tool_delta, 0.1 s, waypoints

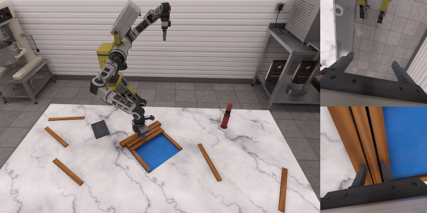R -134 952 810, 0 100 1, 62 0 -78, 41. L 30 569 1512, 0 100 0, 7 0 100, 110. Base. Camera 987, -1 65 76, 100 1 0

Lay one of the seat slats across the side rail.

R500500500500500500497 L500500500500500500500 B500500500
